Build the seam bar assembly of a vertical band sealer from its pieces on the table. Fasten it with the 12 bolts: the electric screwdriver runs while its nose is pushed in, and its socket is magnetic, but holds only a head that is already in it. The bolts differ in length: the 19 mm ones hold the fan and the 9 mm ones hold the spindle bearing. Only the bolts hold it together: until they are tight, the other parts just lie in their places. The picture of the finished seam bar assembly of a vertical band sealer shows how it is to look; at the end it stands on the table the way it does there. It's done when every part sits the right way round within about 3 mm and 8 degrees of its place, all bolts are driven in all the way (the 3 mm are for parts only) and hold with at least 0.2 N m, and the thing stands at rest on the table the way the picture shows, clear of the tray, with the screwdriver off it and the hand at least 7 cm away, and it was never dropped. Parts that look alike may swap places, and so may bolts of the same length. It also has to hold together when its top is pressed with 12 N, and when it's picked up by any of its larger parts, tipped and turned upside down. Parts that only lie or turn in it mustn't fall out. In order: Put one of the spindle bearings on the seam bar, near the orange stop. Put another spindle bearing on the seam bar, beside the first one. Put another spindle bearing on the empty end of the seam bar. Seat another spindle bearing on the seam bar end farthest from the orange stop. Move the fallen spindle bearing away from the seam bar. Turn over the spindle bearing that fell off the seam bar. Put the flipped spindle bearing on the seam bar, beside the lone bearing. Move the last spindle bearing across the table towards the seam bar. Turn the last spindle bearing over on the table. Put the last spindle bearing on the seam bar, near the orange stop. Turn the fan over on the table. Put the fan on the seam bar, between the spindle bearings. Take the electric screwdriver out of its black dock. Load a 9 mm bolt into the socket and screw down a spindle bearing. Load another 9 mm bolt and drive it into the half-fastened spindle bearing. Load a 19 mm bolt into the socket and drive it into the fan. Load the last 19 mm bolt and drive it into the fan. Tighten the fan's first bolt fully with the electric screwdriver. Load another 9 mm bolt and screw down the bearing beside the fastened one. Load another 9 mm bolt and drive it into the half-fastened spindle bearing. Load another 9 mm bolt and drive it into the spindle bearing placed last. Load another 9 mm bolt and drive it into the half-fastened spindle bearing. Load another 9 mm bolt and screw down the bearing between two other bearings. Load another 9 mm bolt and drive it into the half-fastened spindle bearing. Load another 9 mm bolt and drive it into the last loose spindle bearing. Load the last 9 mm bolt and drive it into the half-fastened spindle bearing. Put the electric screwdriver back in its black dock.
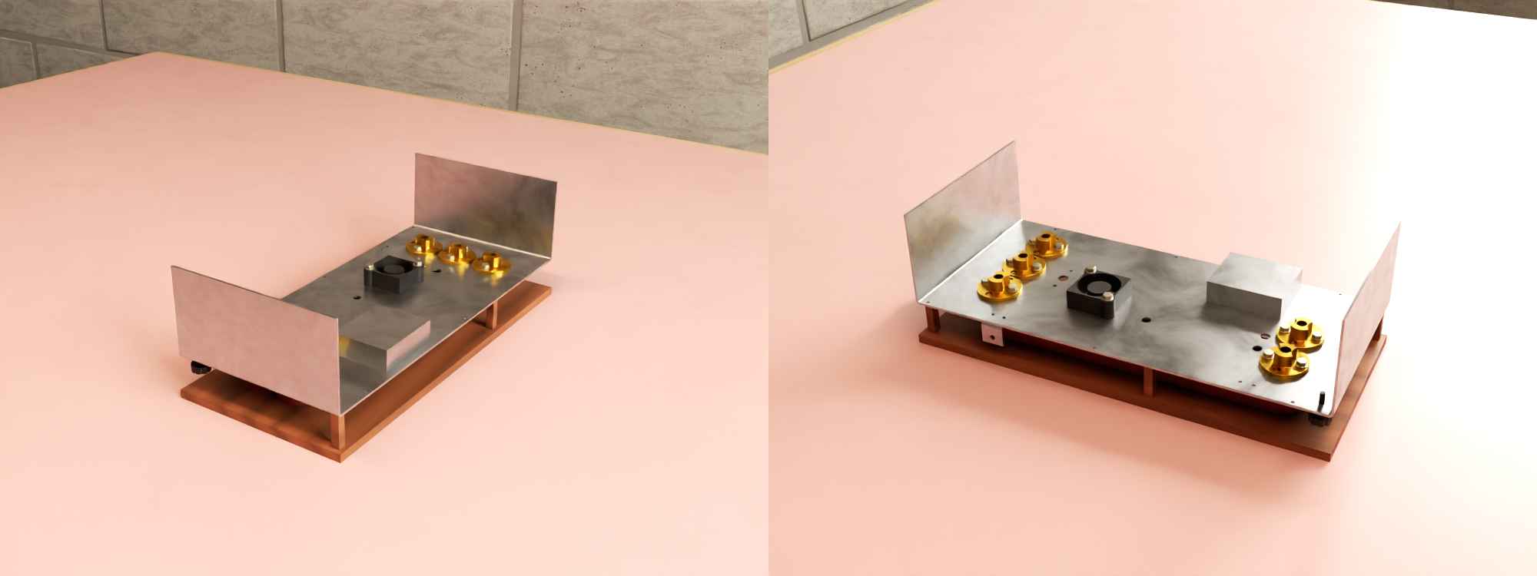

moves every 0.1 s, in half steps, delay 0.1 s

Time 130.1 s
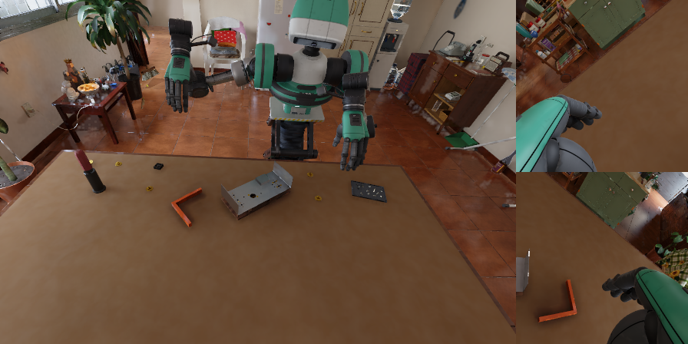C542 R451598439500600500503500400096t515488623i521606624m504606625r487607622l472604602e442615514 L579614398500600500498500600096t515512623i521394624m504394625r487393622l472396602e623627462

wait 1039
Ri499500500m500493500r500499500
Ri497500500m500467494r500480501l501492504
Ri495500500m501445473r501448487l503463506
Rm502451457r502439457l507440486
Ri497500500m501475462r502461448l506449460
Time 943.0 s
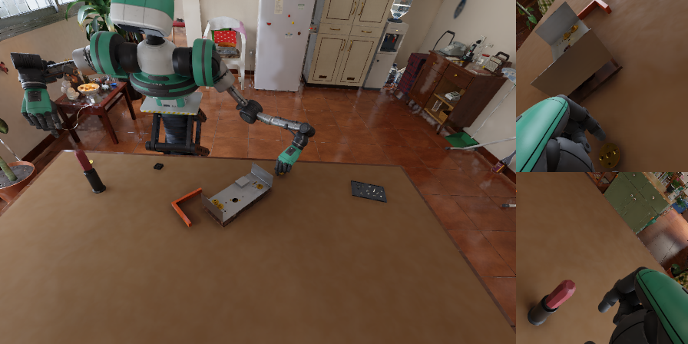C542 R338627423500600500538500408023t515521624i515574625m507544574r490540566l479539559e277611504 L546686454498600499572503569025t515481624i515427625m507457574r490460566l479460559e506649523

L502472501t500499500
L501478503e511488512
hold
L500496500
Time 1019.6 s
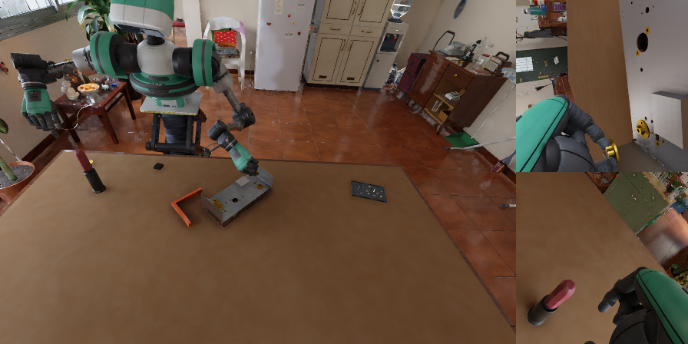C542 R338627423500600500538500408023t515521624i515574625m507544574r490540566l479539559e277611504 L514665428573564525472494596002t516465624i516440625m506456568r490459560l478460555e497656516

L496554499488482489500
L499542502493492496500
L502530501497498498500
L502518501
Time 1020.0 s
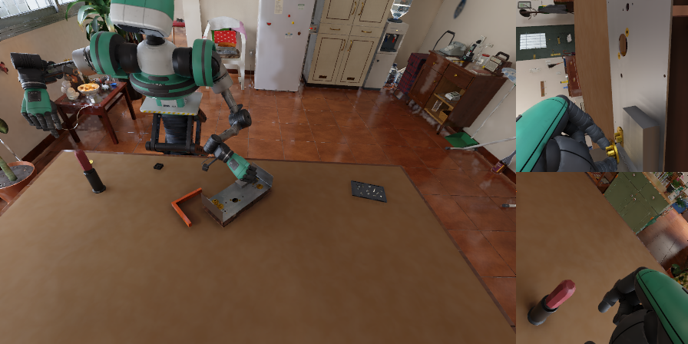C542 R338627423500600500538500408023t515521624i515574625m507544574r490540566l479539559e277611504 L513675427574562528462503592002t516465624i516440625m506456568r490459560l478460555e492658517

L501512503500500500500
L499506502
L499504502
L500502500
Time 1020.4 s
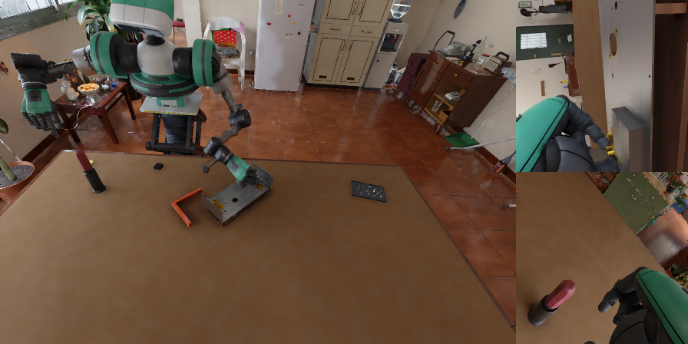C542 R338627423500600500538500408023t515521624i515574625m507544574r490540566l479539559e277611504 L513677428574562528462504592002t516465624i516440625m506456568r490459560l478460555e492659518

L502502501
hold
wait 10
Lt501496499
hold
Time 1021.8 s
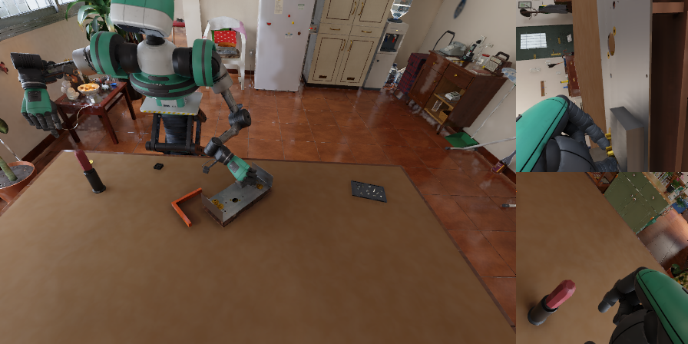C542 R338627423500600500538500408023t515521624i515574625m507544574r490540566l479539559e277611504 L514678428574562528462503592002t516465624i516440625m506456568r490459560l478460555e492659518

hold
hold
hold
hold
hold
hold
Lt500496499
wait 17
Lt499496499
hold
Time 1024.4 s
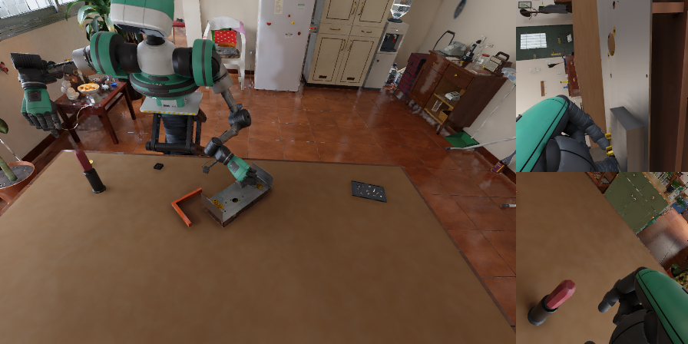C542 R338627423500600500538500408023t515521624i515574625m507544574r490540566l479539559e277611504 L514678428574562528462503592003t516466624i516440625m506456568r490459560l478460555e492659518

hold
hold
Lt501497499
hold
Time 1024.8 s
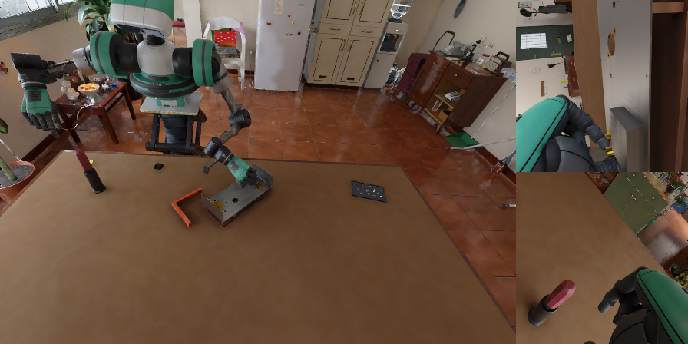C542 R338627423500600500538500408023t515521624i515574625m507544574r490540566l479539559e277611504 L514678428574562528462503592002t515465624i516440625m506456568r490459560l478460555e492659518

hold
Lt500496499
Li500504499
hold
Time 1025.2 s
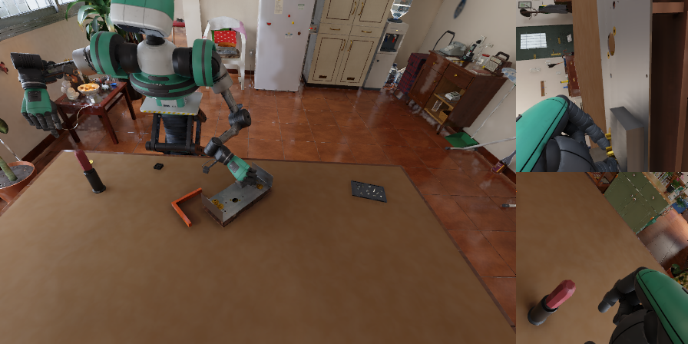C542 R338627423500600500538500408023t515521624i515574625m507544574r490540566l479539559e277611504 L514678428574562528462503592003t515466624i516441625m506456568r490459560l478460555e492659518

hold
hold
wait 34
L499500502501502496500
L494502501502506487500
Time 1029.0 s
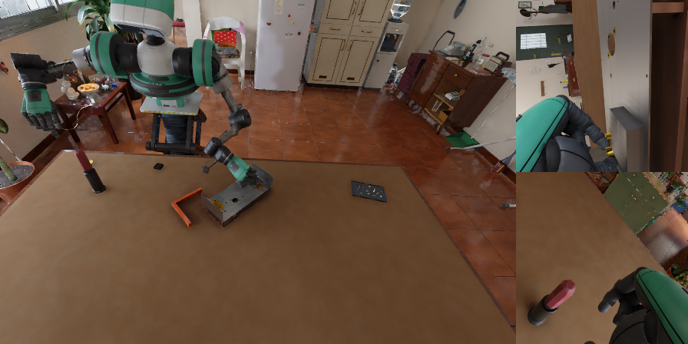C542 R338627423500600500538500408023t515521624i515574625m507544574r490540566l479539559e277611504 L514678428574561528462504592003t515466624i516441625m506456568r490459560l478460555e492659518

L492504502502510482500
L493504503
L496504502501502496500
hold
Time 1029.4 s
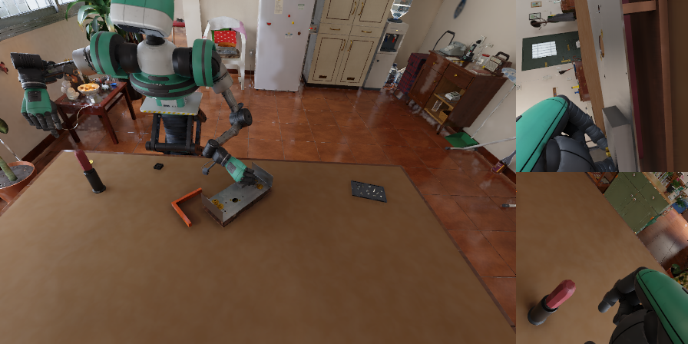C542 R338627423500600500538500408023t515521624i515574625m507544574r490540566l479539559e277611504 L513678428580554525467506594003t515466624i516441625m506456568r490459560l478460555e493658519

L499504502i501505499
hold
L502502501
hold
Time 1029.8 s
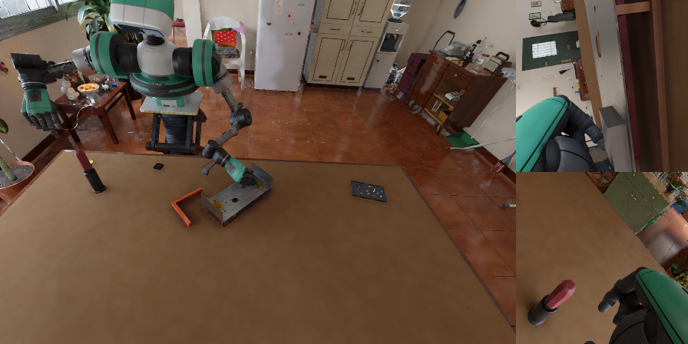C542 R338627423500600500538500408023t515521624i515574625m507544574r490540566l479539559e277611504 L512679428580554525467505594003t515466624i516441626m506456568r490459560l478460555e493658519

L500500500
L497502501
hold
L498502499i500504499
Lt500497499
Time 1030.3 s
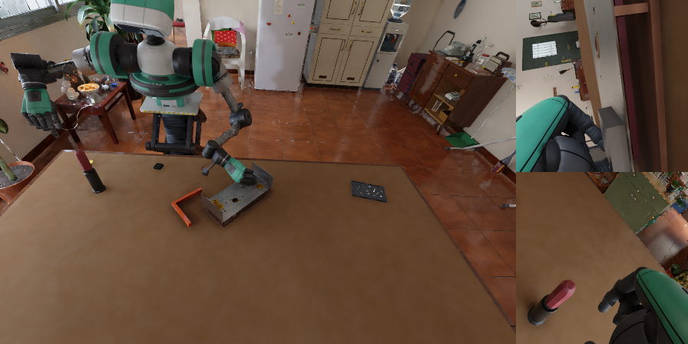C542 R338627423500600500538500408023t515521624i515574625m507544574r490540566l479539559e277611504 L512679428580554525467506594001t515465624i516442625m506456568r490459560l478460555e492659519

hold
L502502501
Lt500499500
hold
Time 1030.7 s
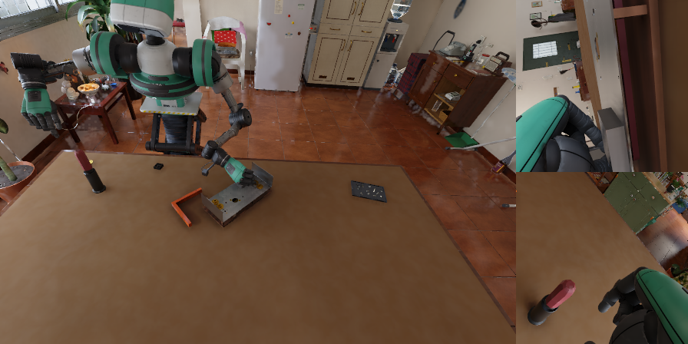C542 R338627423500600500538500408023t515521624i515574625m507544574r490540566l479539559e277611504 L512679428580554525467506594000t515462623i516445625m506456568r490459560l478460555e492659519

hold
hold
hold
hold
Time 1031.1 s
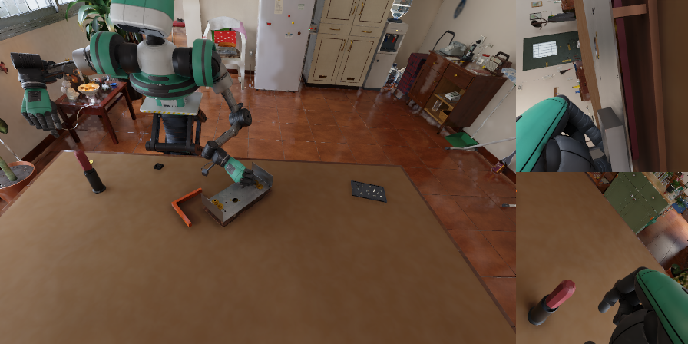C542 R338627423500600500538500408023t515521624i515574625m507544574r490540566l479539559e277611504 L512679428580554525467506594000t515461623i516445625m506456568r490459560l478460555e492659519

Li500501499
L502500501t501496499i501504498r499500501
L502498501t502486495i503514494
L502494501t503475488i505524488m500500499r500499499l500499499
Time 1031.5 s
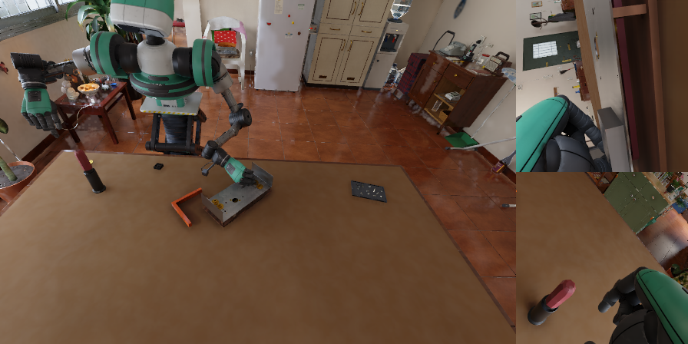C542 R338627423500600500538500408023t515521624i515574625m507544574r490540566l479539559e277611504 L512679428580554525467506594000t515460623i517446624m506456568r490459560l478460555e492659519

L500488500t503476488i504523488m500500497r500499498l501499498
L500482500r500500498
L501478498t507488495i502511494m500500501r500501500l500501500
L501478498t506505502i499495501m500501505r500501504l500501504
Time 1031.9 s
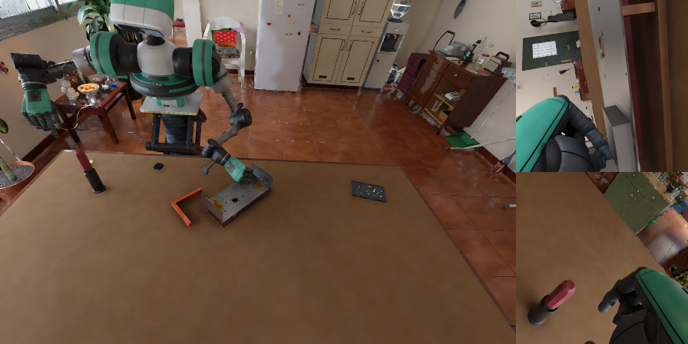C542 R338627423500600500538500408023t515521624i515574625m507544574r490540566l479539559e277611504 L512677428580554525467505594000t510452620i518455621m506456565r490458559l479459553e493658519

L500480500t505515504i497484504m500500506l500501503
L500484500t505516504i497484504m500500506
L500490500m500500502r500500504l500501503
L500494500m500500502
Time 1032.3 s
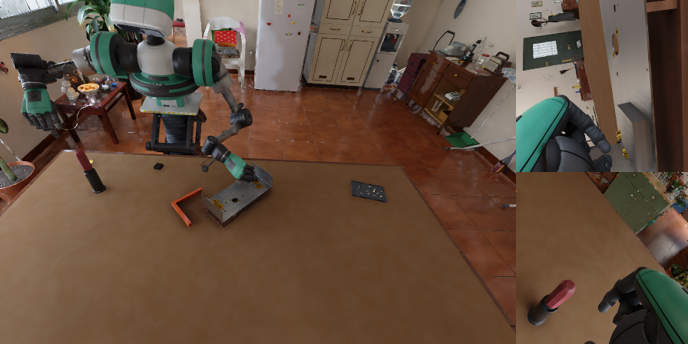C542 R338627423500600500538500408023t515521624i515574625m507544574r490540566l479539559e277611504 L512674428580554525467505594000t513464623i516442624m506456572r490459563l479460557e493658518

Ll500500502
hold
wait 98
L500500500500502500500
L503502502501510503500
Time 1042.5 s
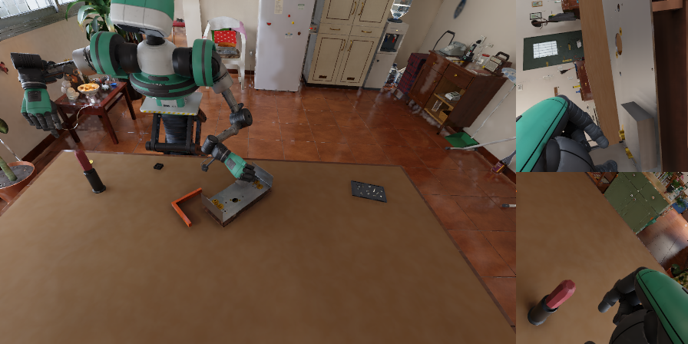C542 R338627423500600500538500408023t515521624i515574625m507544574r490540566l479539559e277611504 L512673428580554525467505594007t515469624i515438625m507456574r490459566l479461559e493658518

L508506506501520506500e530482534
L511506509500526507500
L509506508499530509500
L509506508501530510500
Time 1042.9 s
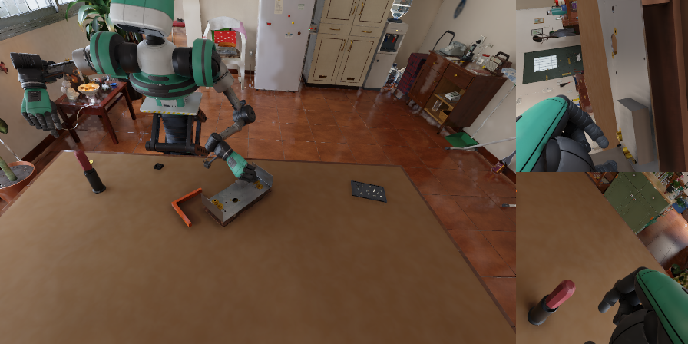C542 R338626423500600500538500408023t515521624i515574625m507544574r490540566l479539559e277611504 L514674429581556516478504597007t515469624i515438625m507456574r490459566l479461559e498655524

L509506508501528510500
L506504506500520507500
L503502502
hold
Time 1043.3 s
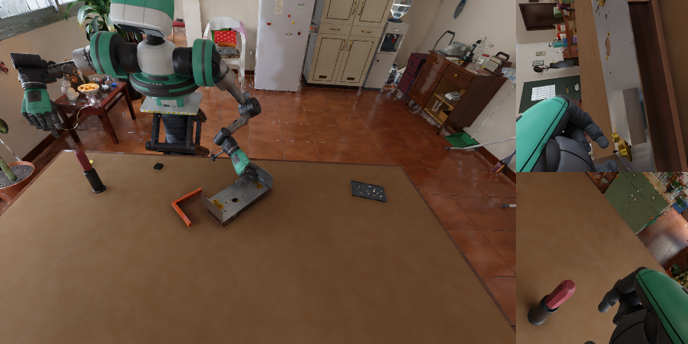C542 R338627423500600500538500408023t515521624i515574625m507544574r490540566l479539559e277611504 L515676430579562501496503600007t515469624i515438625m507456574r490459566l479461559e504650533

hold
hold
hold
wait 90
L502502501495502504500
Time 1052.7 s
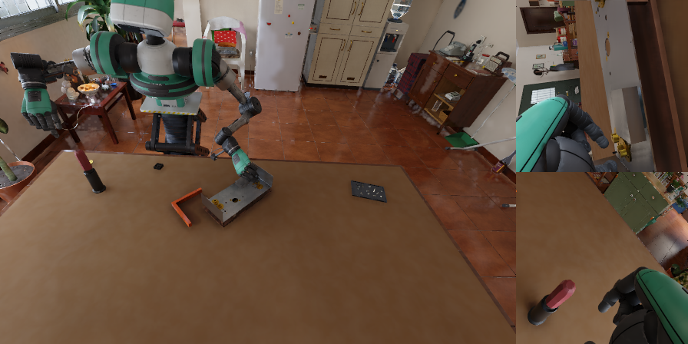C542 R338627423500600500538500408023t515521624i515574625m507544574r490540566l479539559e277611504 L515676430579562501496504600007t515469624i515438625m507456574r490459566l479461559e504650534

L504506505491506511500
L506508506488508514500
L503508502
L500506500
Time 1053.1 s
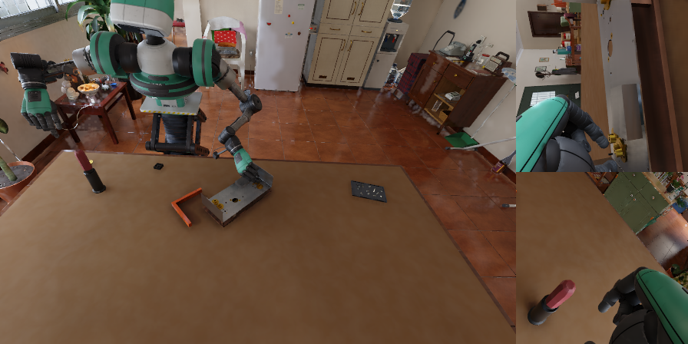C542 R338626423500600500538500408023t515521624i515574625m507544574r490540566l479539559e277611504 L516677430574567494500509600007t515469624i515438625m507456574r490459566l479461559e505648538

L498506499
hold
L500502500
hold
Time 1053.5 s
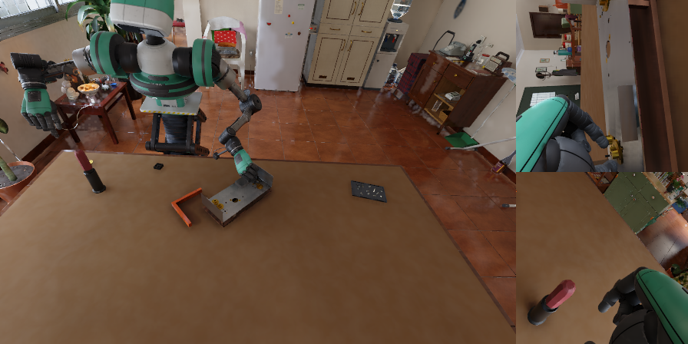C542 R338627423500600500538500408023t515521624i515574625m507544574r490540566l479539559e277611504 L516678430574567494500509600007t515469624i515438625m507456574r490459566l479461559e504648538

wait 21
L500502500
L498504499
L497504501
L497504501
hold
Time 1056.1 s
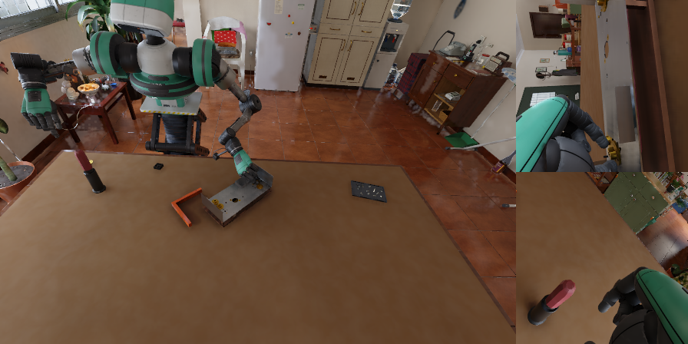C542 R338627423500600500538500408023t515521624i515574625m507544574r490540566l479539559e277611504 L515679430574567494500510600007t515469624i515438625m507456574r490459566l479461559e504649538

L500502500
hold
hold
L500500500
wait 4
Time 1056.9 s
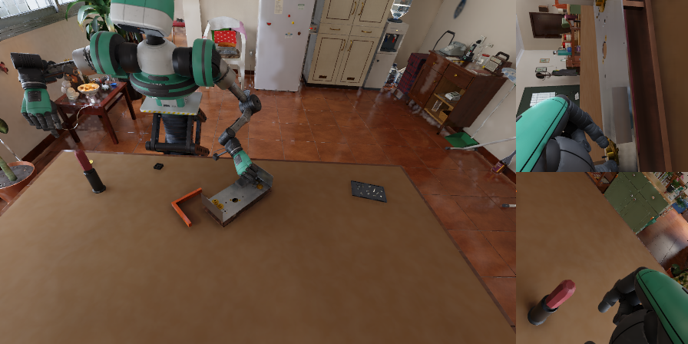C542 R338627423500600500538500408023t515521624i515574625m507544574r490540566l479539559e277611504 L515679430574567494500510600007t515469624i515438625m507456574r490459566l479461559e504649538

hold
hold
hold
hold
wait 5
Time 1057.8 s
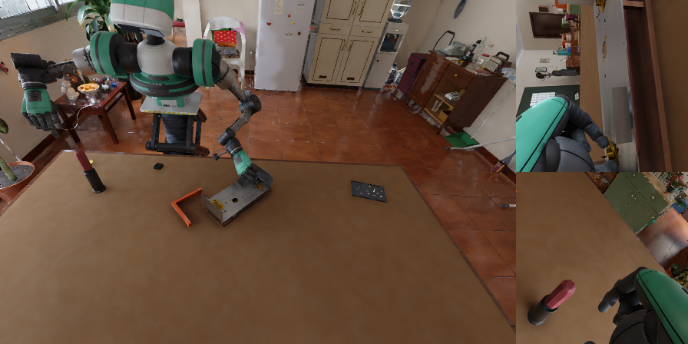C542 R338627423500600500538500408023t515521624i515574625m507544574r490540566l479539559e277611504 L515679430574567494500510600007t515469624i515438625m507456574r490459566l479461559e504649538

hold
hold
hold
hold
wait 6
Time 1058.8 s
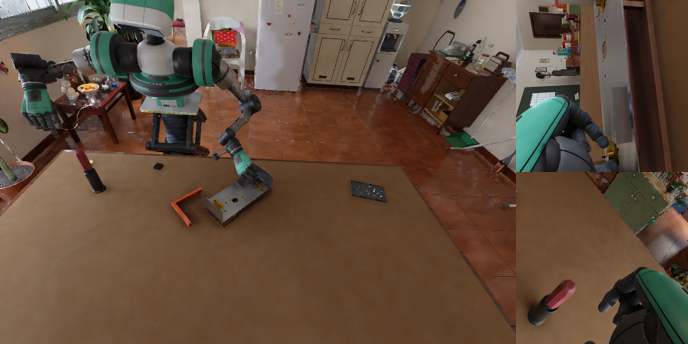C542 R338627423500600500538500408023t515521624i515574625m507544574r490540566l479539559e277611504 L515679430574567494500510600007t515469624i515438625m507456574r490459566l479461559e504649538

hold
hold
hold
hold
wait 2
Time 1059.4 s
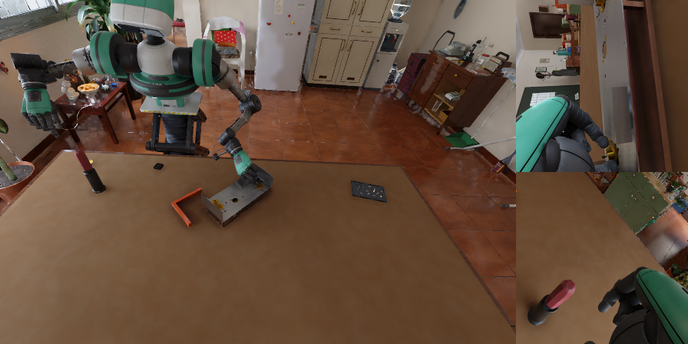C542 R338627423500600500538500408023t515521624i515574625m507544574r490540566l479539559e277611504 L515679430574567494500510600007t515469624i515438625m507456574r490459566l479461559e504649538

hold
hold
hold
hold
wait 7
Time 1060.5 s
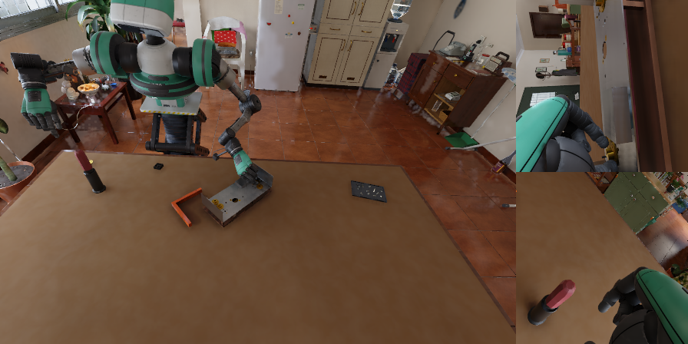C542 R338627423500600500538500408023t515521624i515574625m507544574r490540566l479539559e277611504 L515679430574567494500510600007t515469624i515438625m507456574r490459566l479461559e504649538

hold
hold
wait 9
L500500500
L500502500
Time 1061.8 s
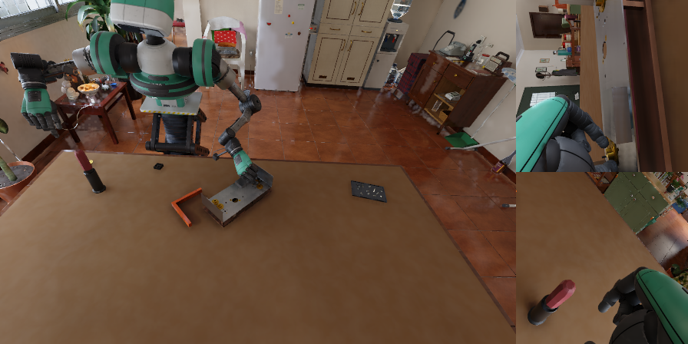C542 R338627423500600500538500408023t515521624i515574625m507544574r490540566l479539559e277611504 L515679430574567494500510600007t515469624i515438625m507456574r490459566l479461559e504649538

hold
hold
hold
Lt500498500i500502500
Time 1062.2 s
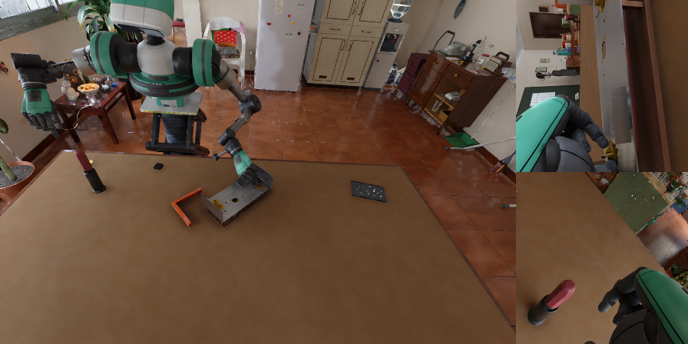C542 R338627423500600500538500408023t515521624i515574625m507544574r490540566l479539559e277611504 L515680430574567494500510600007t515469624i515438625m507456574r490459566l479461559e504649538

Lt501494498i501506498m500501498r500500498l500500498
Lt501492498i501508498m500500497r500500497
Lt501496499i501504499m500500497r500500497l501500497
Lt501496499m500500497r500500497
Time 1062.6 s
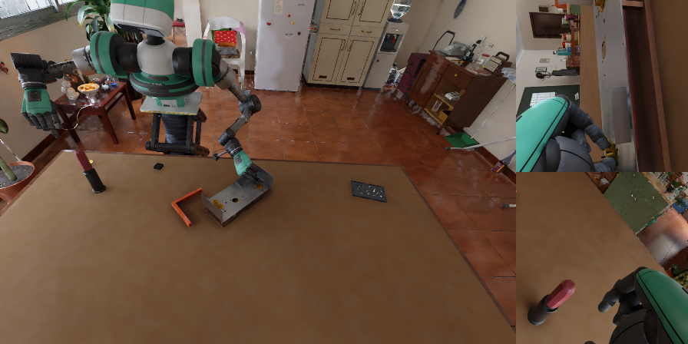C542 R338627423500600500538500408023t515521624i515574625m507544574r490540566l479539559e277611504 L515680430574567494500510600001t515465623i516442624m507456572r490459564l479461558e504649538

Lt500499500m500500497r500500497l501499498
Lt500501501i500499501m500500497r500500497l500499498
Lt500503501i499497501r500499498
Lt500503501r500499500
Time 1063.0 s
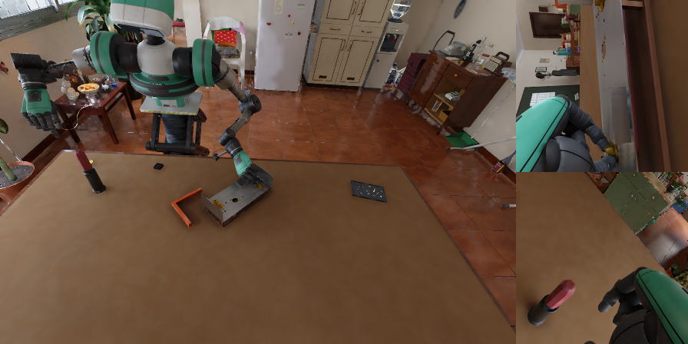C542 R338627423500600500538500408023t515521624i515574625m507544574r490540566l479539559e277611504 L515680430574567494500510600000t515464623i516443625m507456568r490459560l479460555e504649538

Li499498500m500500501r500500502l500500501
Lt500502500i500498500m500500502l500500502
Lm500500503r500501502
Lt500501500r500500502l500501502
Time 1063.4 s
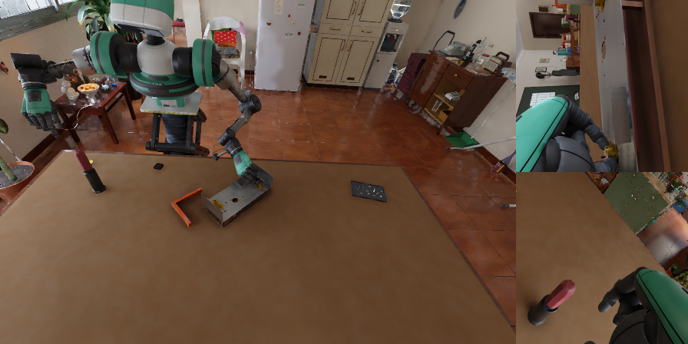C542 R338627423500600500538500408023t515521624i515574625m507544574r490540566l479539559e277611504 L515680430574567494500509600003t515466624i516440625m507456569r490459562l479460556e504649538

Lm499500502r500500502
Lt500499500i500502500r500500501
Lt500497500i500503500m500500499r500500499l500500499
Lm500500498r500500498l500499498
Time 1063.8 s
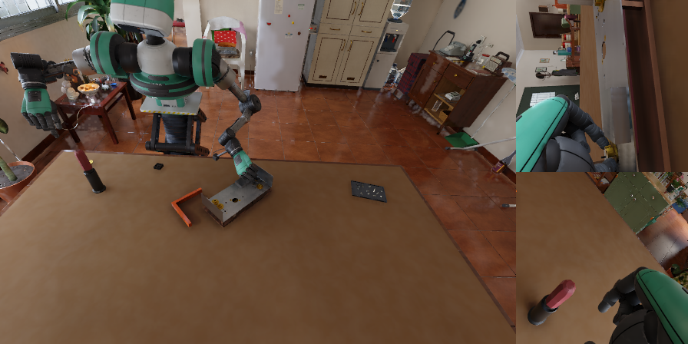C542 R338627423500600500538500408023t515521624i515574625m507544574r490540566l479539559e277611504 L515680430574567494500510600003t515466624i516440625m506456571r490459564l479461557e504649538

Lt500499500i500501500
Lt500501500i500499500
Lt500502500i500498500l500500501
Lm500500501r500500501
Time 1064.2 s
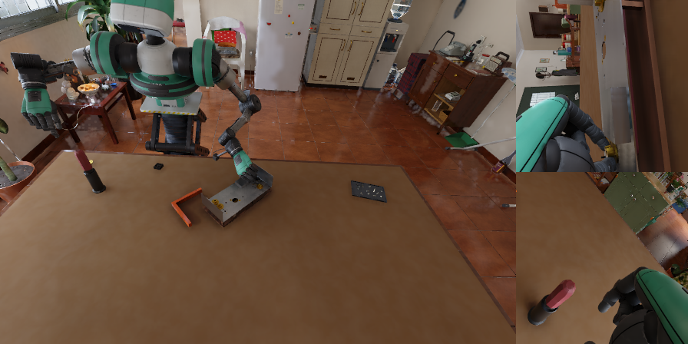C542 R338627423500600500538500408023t515521624i515574625m507544574r490540566l479539559e277611504 L515680430574567494500510600002t515465624i516441625m506456569r490459562l479460555e504649538

Lm500500502
Lt500501500i499499500r500500502l500501501
hold
Lm500500501l500500501
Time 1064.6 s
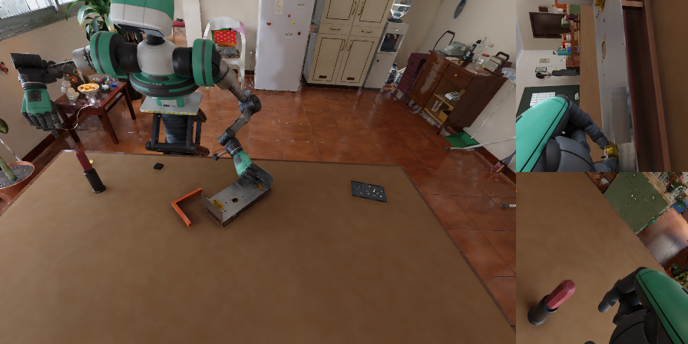C542 R338627423500600500538500408023t515521624i515574625m507544574r490540566l479539559e277611504 L515680430574567494500510600004t515467624i516440625m506456571r490459563l479461557e504649538

Li500499500
Li500501500
Lt500499500
Lt500498500i500503499m500500499r500500499l500500499
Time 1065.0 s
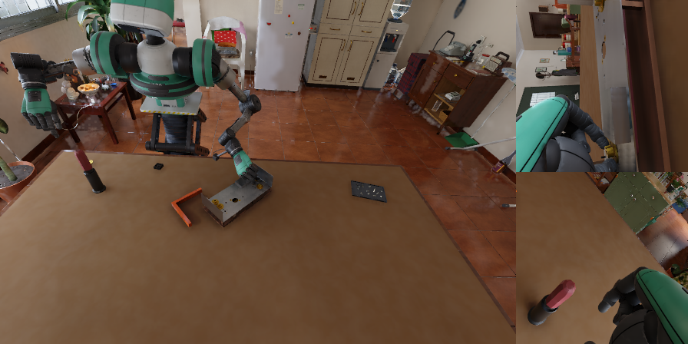C542 R338627423500600500538500408023t515521624i515574625m507544574r490540566l479539559e277611504 L515680430574567494500510600004t515467624i516439625m506456572r490459564l479460558e504649538

Li500501500m500500498r500500498
Lt501500500
Li500499500
Li500499500m500500501r500500501
Lt500501500
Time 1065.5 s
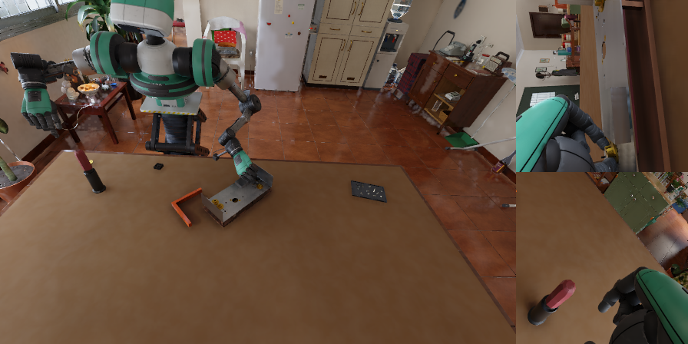C542 R338627423500600500538500408023t515521624i515574625m507544574r490540566l479539559e277611504 L515680430574567494500510600003t515466624i516441625m506456570r490459562l478460557e504649538

Li500499500l501500501
Lm500500501r500500501
hold
Lt500499500i500501500
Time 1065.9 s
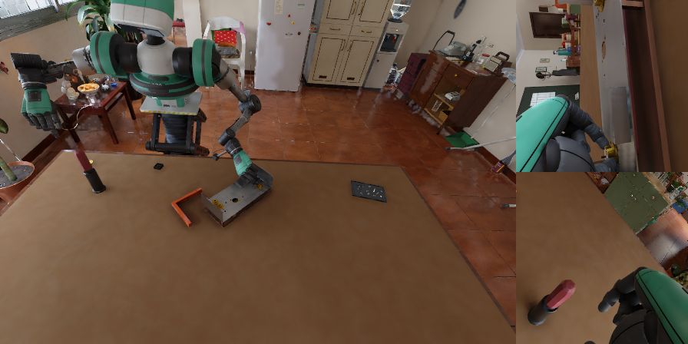C542 R338627423500600500538500408023t515521624i515574625m507544574r490540566l479539559e277611504 L515680430574567494500510600004t515467624i516439625m506456572r490459564l479461558e504649538

Lt500497500i500503500m500500499r500500499l500500499
Li500503499m500500497r500500498l500500498
Lr500500497
Lt500501500i500499500
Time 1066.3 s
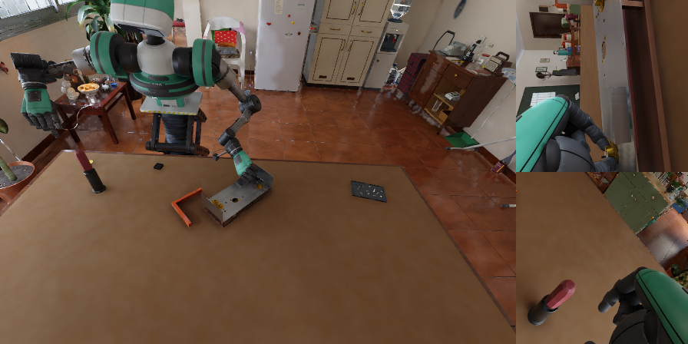C542 R338627423500600500538500408023t515521624i515574625m507544574r490540566l479539559e277611504 L515680430574567494500510600000t515465624i516442624m506456570r490459562l479460556e504649538

Lr500499500
Lt500502500i499498501m500500501r500500501l500500501
Lm500500502r500500502
Lt500501500i500499500
Li500499500m500500502l500500501
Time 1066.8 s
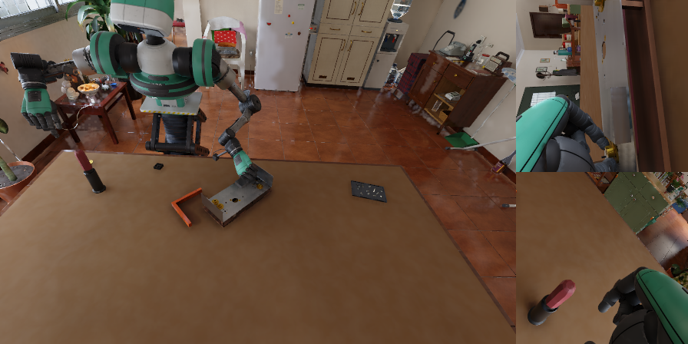C542 R338627423500600500538500408023t515521624i515574625m507544574r490540566l479539559e277611504 L515680430574566494500510600003t515466624i516440625m507456570r490459562l479461557e504649538

Lt500501500r500500501
Ll500500501
Lr500500501
hold
